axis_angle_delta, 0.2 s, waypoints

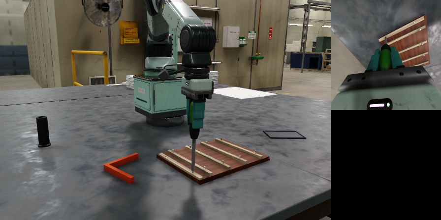R 577 -234 171, -1 0 -100, -98 21 1, 29. Camera 1164 -663 371, -85 48 -22, 50 87 0

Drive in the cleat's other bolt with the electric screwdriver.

position: 0.0 0.0 -0.3; rotation: -0.01 -1.00 0.04 0.2; gripper: 0.0
